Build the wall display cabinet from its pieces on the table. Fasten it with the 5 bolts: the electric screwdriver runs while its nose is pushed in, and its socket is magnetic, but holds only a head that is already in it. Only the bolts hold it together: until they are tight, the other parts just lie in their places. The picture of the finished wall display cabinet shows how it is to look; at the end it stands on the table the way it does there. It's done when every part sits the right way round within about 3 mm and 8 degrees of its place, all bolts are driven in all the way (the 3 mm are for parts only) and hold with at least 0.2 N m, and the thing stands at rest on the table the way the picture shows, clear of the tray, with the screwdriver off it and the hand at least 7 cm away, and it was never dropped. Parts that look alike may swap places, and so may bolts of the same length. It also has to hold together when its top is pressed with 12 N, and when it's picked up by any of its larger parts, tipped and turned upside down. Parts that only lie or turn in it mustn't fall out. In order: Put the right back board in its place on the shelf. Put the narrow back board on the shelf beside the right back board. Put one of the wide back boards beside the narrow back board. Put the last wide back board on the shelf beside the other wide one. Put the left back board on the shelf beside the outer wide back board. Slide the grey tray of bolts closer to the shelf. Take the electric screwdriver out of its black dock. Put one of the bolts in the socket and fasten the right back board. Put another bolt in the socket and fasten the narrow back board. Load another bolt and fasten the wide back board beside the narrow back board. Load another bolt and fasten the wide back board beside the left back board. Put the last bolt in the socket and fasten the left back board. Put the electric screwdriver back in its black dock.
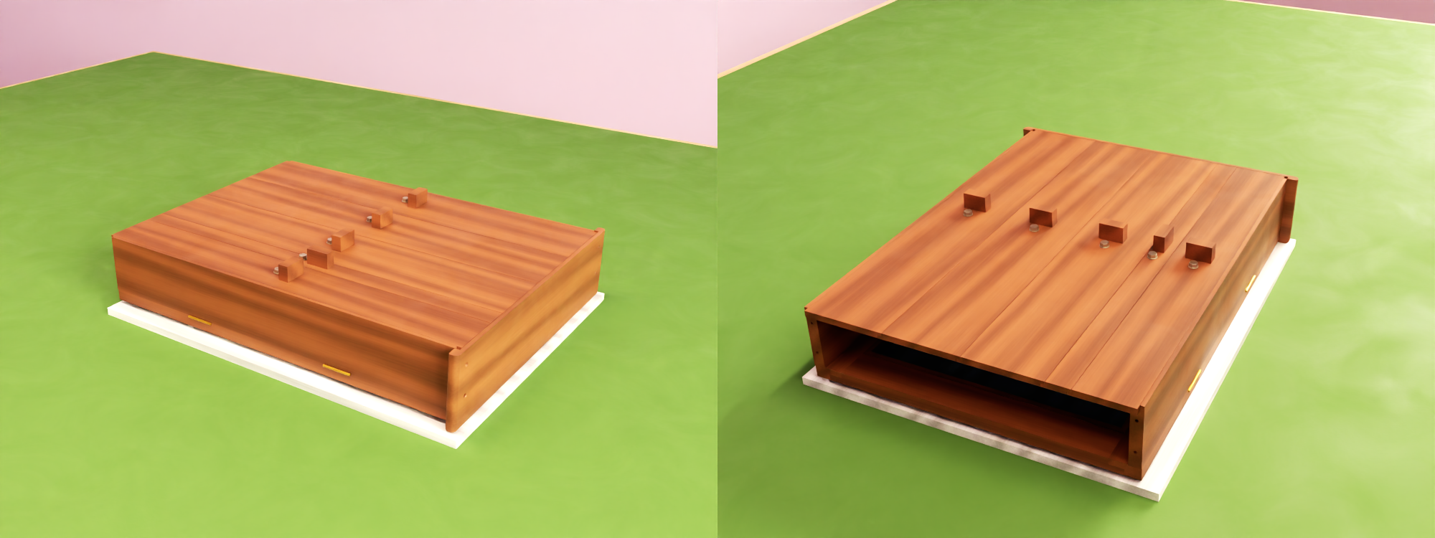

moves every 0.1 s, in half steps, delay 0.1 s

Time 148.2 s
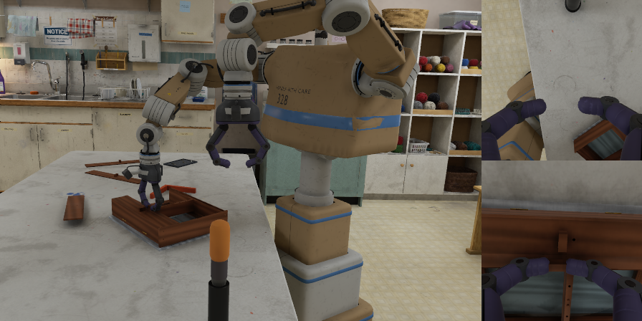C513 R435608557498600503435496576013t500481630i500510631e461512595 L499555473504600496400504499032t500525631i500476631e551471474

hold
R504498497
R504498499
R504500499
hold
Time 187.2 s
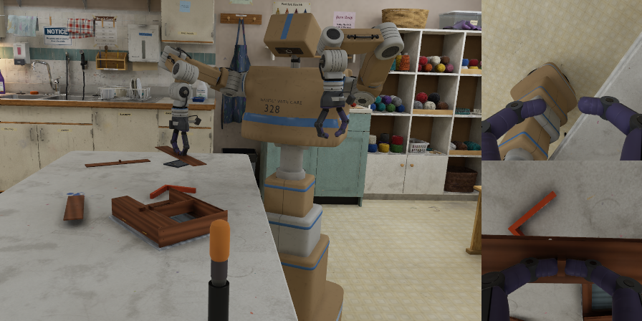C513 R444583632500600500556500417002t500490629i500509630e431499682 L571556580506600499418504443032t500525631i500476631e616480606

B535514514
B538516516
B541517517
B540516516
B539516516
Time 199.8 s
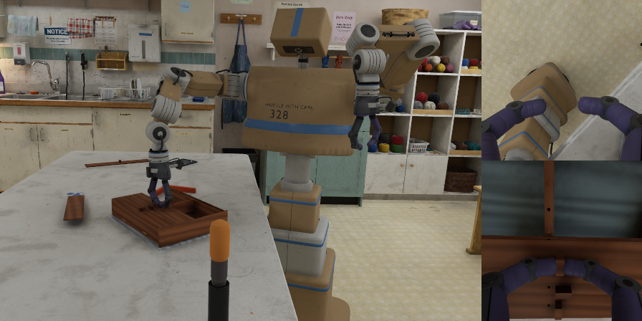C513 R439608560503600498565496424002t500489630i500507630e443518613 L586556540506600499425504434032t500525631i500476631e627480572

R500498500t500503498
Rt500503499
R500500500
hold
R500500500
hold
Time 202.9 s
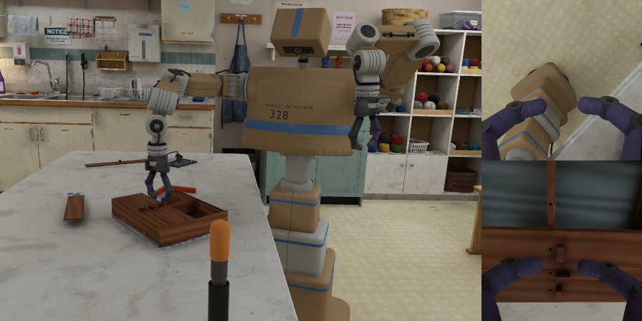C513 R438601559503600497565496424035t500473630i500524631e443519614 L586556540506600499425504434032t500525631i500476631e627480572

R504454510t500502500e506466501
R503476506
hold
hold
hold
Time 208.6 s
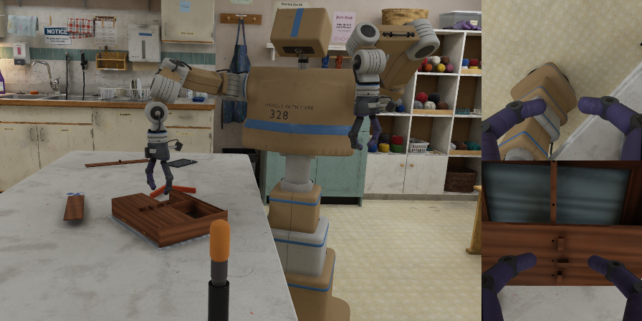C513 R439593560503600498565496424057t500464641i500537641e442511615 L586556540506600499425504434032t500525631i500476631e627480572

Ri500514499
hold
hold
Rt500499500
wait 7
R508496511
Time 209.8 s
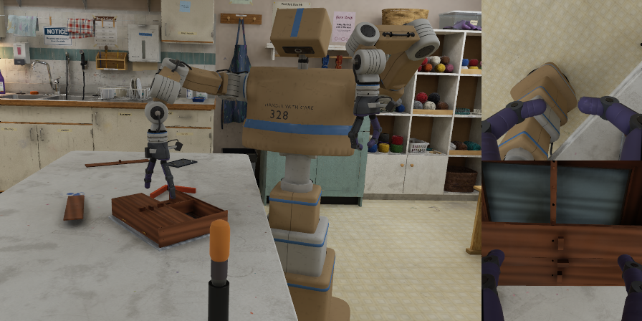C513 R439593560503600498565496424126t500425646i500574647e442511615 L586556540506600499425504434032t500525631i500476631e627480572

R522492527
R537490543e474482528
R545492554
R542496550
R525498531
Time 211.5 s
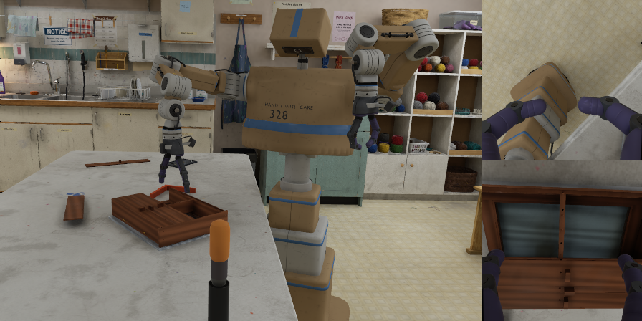C513 R447593574503600498565497424126t500425646i500574647e434508627 L585556543505600500425504435032t500525631i500476631e627480575

B465483493
B458480492
B452477490
B448475489
B445474489
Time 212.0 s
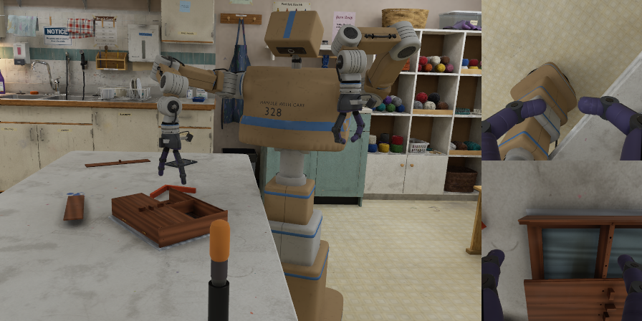C513 R441592599503600498563497422126t500425646i500574647e430508653 L578556564506600499423504437032t500525631i500476631e621480594

B440471488
B437470487
B434469486
B434469486
B434468486
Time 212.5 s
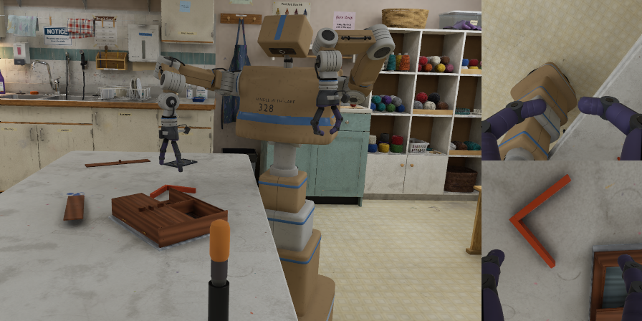C513 R434592639503600497559496419126t500425646i500574647e425508693 L569556598506600499420504440032t500525631i500476631e613480626

B435469487
B436469487
B438470487
B441471488
B445474489
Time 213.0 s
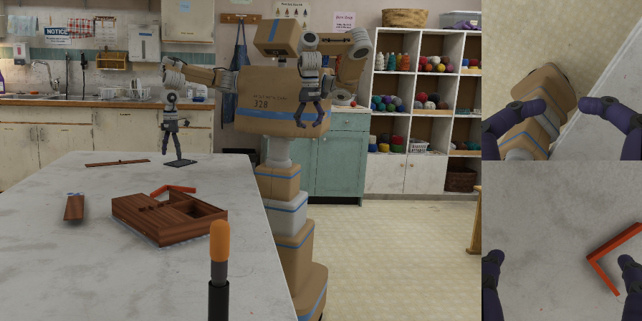C513 R427593683503600497555496416126t500425646i500574647e421509737 L560556635506600499417504444032t500525631i500476631e605480661

B449476490
B454478490
B461481492
B466484493
B473487495
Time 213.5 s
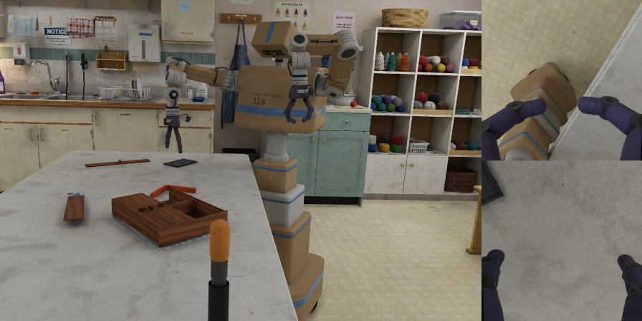C513 R424592714502600497552496415126t500425646i500574647e420509770 L556556662505600498415504447032t500525631i500476631e601480688

B480490496
B488494497
hold
hold
hold
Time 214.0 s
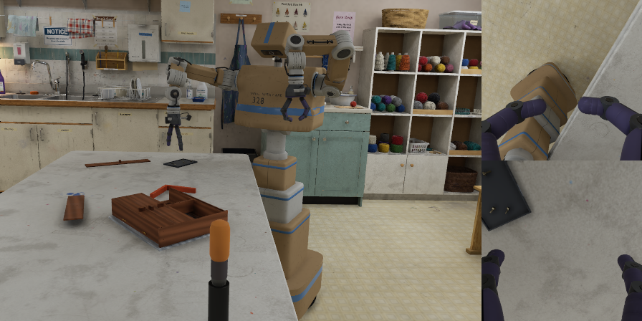C513 R423593728503600497551496414126t500425646i500574647e420509782 L554556674506600498414504449032t500525631i500476631e600480697

hold
hold
hold
hold
hold
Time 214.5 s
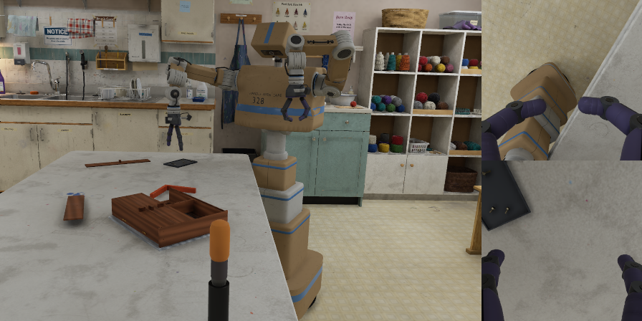C513 R423592728502600497551496414126t500425646i500574647e420508782 L554556674505600498414504449032t500525631i500476631e600480697

hold
hold
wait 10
R500494502502496502500t500503501i500496501
R496490503507486503500t500513504i500481505e517484481
R489486508511474506500t500522505i500467506
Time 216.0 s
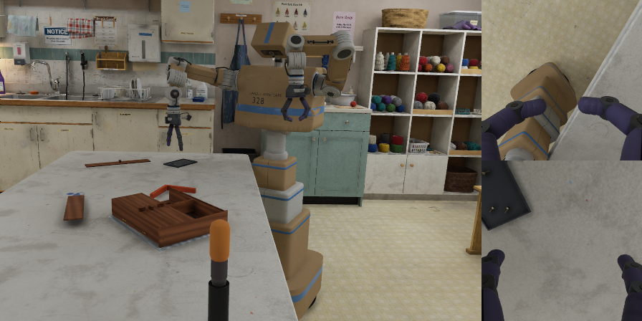C513 R423592728502600498551497414126t500426646i500573647e420508781 L554556673505600498414504449032t500525631i500476631e600480697

R479482511516462510500t500531504i500452502
R472484516520454511500t500521501i500468500
R469490521522454511500t500520498i500471494
R467494521522454511500t500490496i500516495e533488465
R463496522520452513500t500493495i500522496
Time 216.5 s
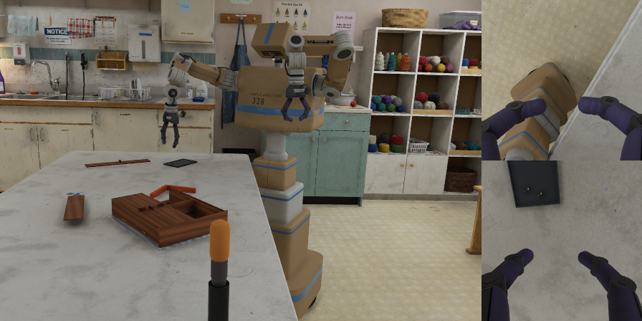C513 R418590730493599512577513437048t500460651i500524650e427504774 L554556673505600498414504449032t500525631i500476631e600480697

R463498522520450513500t500500496i500515498
R465502524522452513500
R465500522522452513500i500489499
R465500520522452511500t500510500i500495500
R463498522520452511500t500512500i500488500
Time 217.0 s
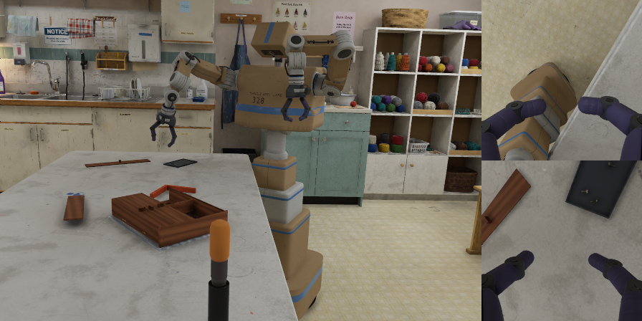C513 R408590735475594524593530480061t500460646i500537647e432502769 L554556673505600498414504449032t500525631i500476631e600480697

R461498522520452513500t500512500i500489500
R461496522520454513500t500512500i500488500
R463498522522454511500t500512500i500488500
R465500522522452511500t500512500i500488500
R467500519520452511500t500503499i500495499
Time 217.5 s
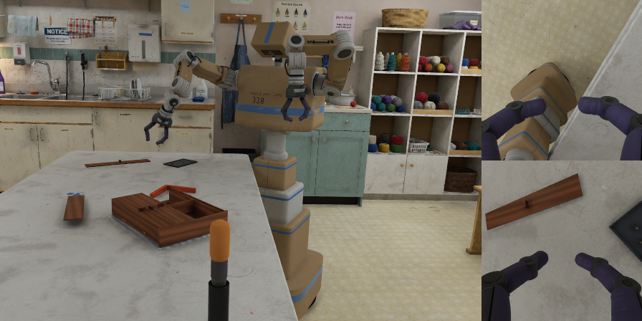C513 R398591741455585526588538528027t500478646i500522647e434501768 L554556673505600498414504449032t500525631i500476631e600480697

R467500519520452511500t500510496i500485494
R465498524520452513500t500519491i500472486
R465496526520452513500t500520492i500473487
R466496528520452511500t500519490i500473484
R464496530520454511500t500520489i500473482
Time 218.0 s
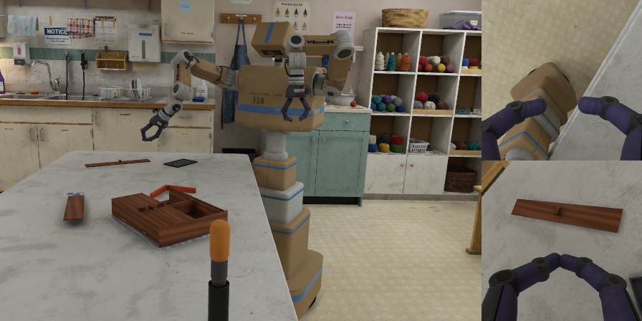C513 R390592746438576519566537566000t500492642i500504641e429501772 L554556673505600498414504449032t500525631i500476631e600480697

R462498528520452511500t500521488i500472481
R464498526520452511500i500472481
R461498524520452513500t500521488
R463498524520454513500i500471481
R465502524520452511500
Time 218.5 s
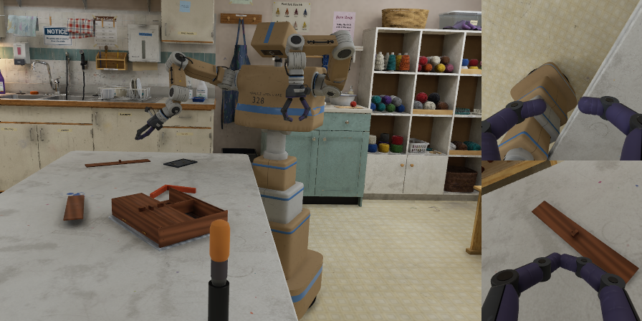C513 R379592754426567500523525594000t500493643i500503642e419504786 L554556674505600498414504449032t500525631i500476631e600480697

R469508521520450511500t500521487i500471480
R474516518520450511500t500522487
R482520515518456511500i500471480
R491518509513466508500
R497512505509476505500i500470480
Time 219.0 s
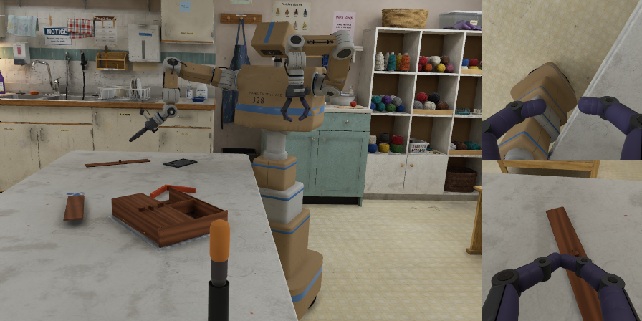C513 R371596759424561480480506598000t500493643i500503642e410511809 L554556674505600498414504449032t500525631i500476631e600480697

hold
R502498500500496502500
R504496499i500470479
hold
hold
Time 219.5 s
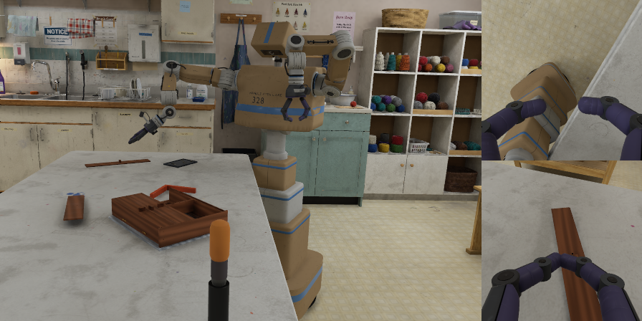C513 R370598760424560475469501595000t500493643i500503642e409514816 L554556673505600498414504448032t500525631i500476631e600480697

hold
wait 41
R500498502e498508502
R490508500e497518507
R480520499e497526509
R467530499e497532507 Le494506501
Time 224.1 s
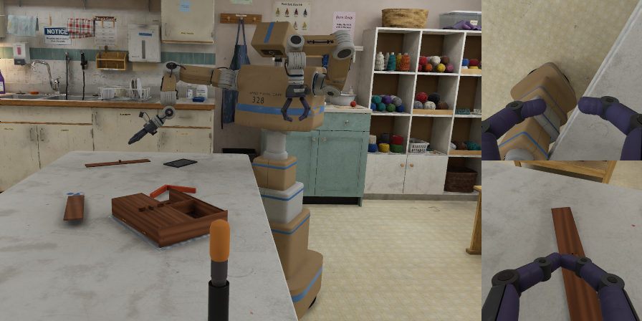C513 R369599760424560475470501595000t500493643i500503642e408516817 L554556674505600498414504448032t500525631i500476631e600480697

R456540503e499538506
R450542502e500540500
R449538500e501536492
R451542497e502540488
R457538499e502540486
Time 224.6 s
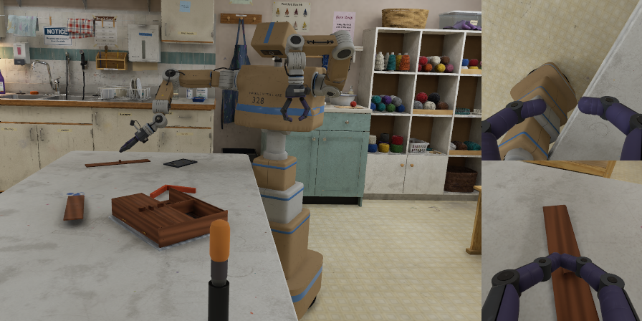C513 R357610760424560476470501595000t500493643i500503642e408525818 L554556674505600498414504449032t500525631i500476631e600480697

R474532500
R488528500e503530491
R498520498
R505520503
R509512505e502516502
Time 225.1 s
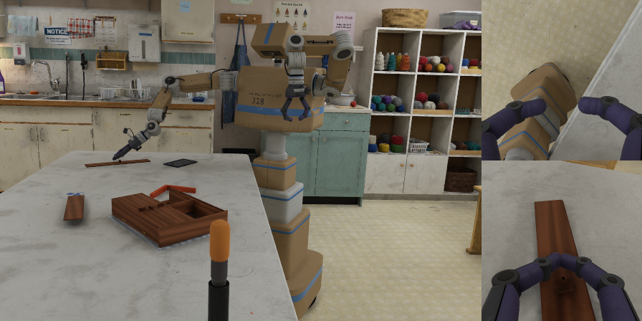C513 R350619760424560475470501595000t500493643i500503642e409533815 L554556674505600498414504449032t500525631i500476631e600480697

R514506510
R518500511
R520496511
R524494514e501502518
R529494518
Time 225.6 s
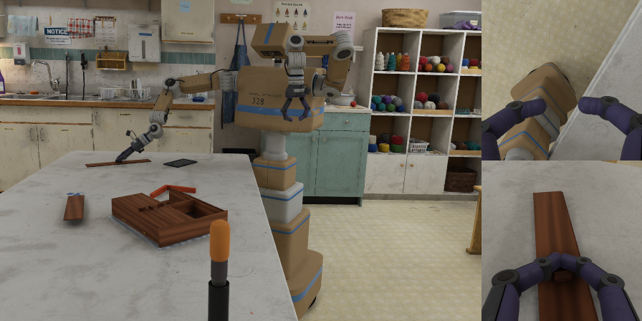C513 R353622761424560475469501595000t500493643i500503642e409535817 L554556674505600498414504449032t500525631i500476631e600480697

R531496519
R533498519
R533498517
R533496519
R536496521
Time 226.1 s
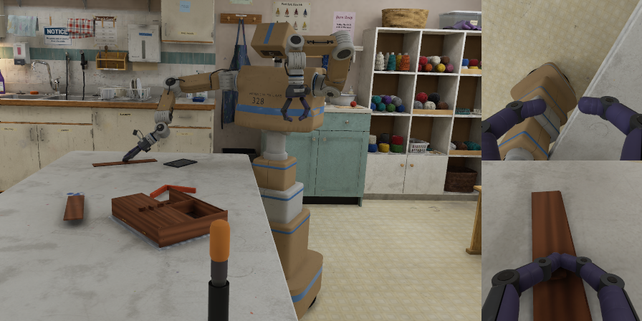C513 R361621766424560475469501595000t500493643i500503642e409534823 L554556674505600498414504449032t500525631i500476631e600480697

R538496522
R538496521
R533498519
R533500519
R531500519e504506516
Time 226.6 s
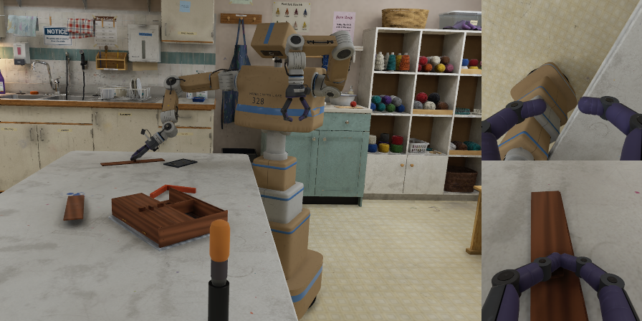C513 R370621771424560475470501595000t500493643i500503642e409534828 L554556674505600498414504449032t500525631i500476631e600480697

R527498516
R520498511
hold
hold
R502498502
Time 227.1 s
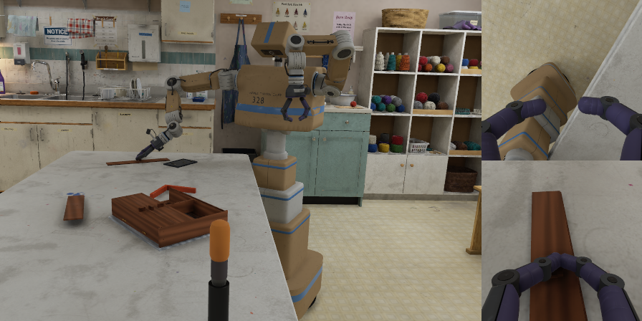C513 R375621774424560475470501595000t500493643i500503642e410534831 L554556674505600498414504449032t500525631i500476631e600480697

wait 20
R500492500
R497484496
R495472493500502498500
R493460495499504496500t500522487i500470480
R497460496496512490500t500516492i500477487
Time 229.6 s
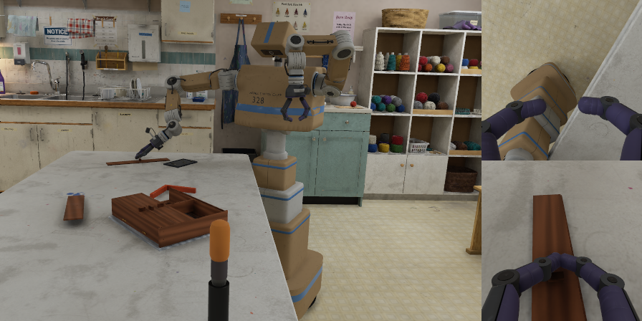C513 R374619773425561475470502595000t500493643i500503642e410533833 L554556674506600498414504449032t500525631i500476631e600480697

R499468496493524483500t500512495i500484492
R501476496490532477500t500509496i500487494
R500480500490540473500t500502499i500497499
R503482504491542471500t500493501i500510502
R507482505491546469500t500494502i500509503
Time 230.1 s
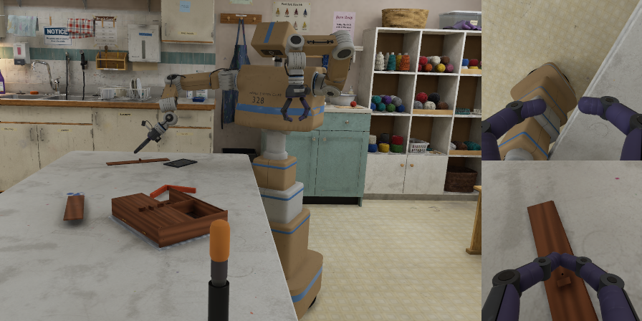C513 R374611771431571485491512599000t500492644i500504644e409531829 L554556673506600498414504448032t500525631i500476631e600480697

R507484503491546469500t500490502i500513503
R506486501489544469500t500496501i500506502
R506486501489542469500t500493500i500508500
R507484503489542469500i500506500e498482472
R507484503489540469500
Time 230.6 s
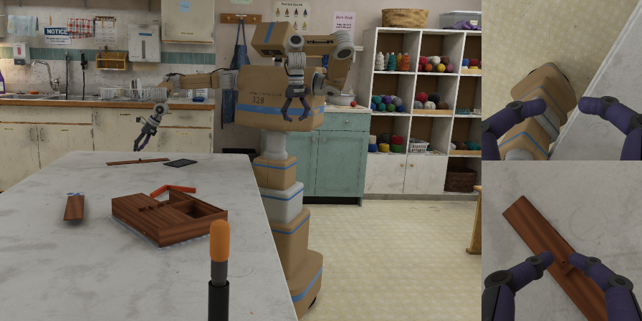C513 R375608772449586500530518594016t500483646i500516647e408529821 L554556673505600498414504449032t500525631i500476631e600480697

R505482505489542469500e498476476
R505484503489542469500e500472474
R505484503489542469500
R505486505489540469500e502480475
R505488505489540471500
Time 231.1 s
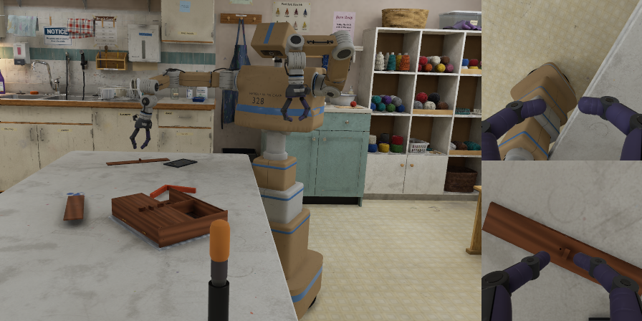C513 R375604772479598505570512570026t500479646i500521647e408523816 L554556674505600498414504449032t500525631i500476631e600480697

R503486506490536475500e503482477
R507490505491526481500
R505490503494516489500
hold
hold
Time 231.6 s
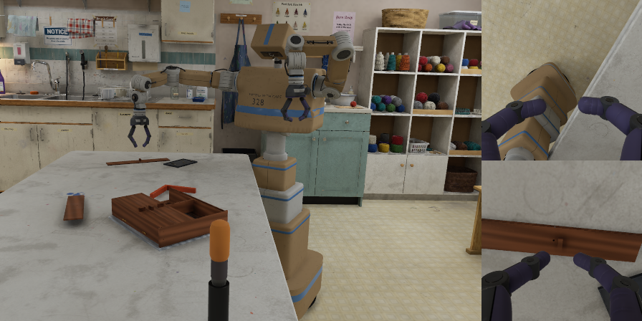C513 R376601772500600499588501548026t500479646i500521647e409519813 L554556674505600498414504448032t500525631i500476631e600481697

hold
hold
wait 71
Rt500496501i500503501
Rt500483505i500517504
Rt500464504i500536504
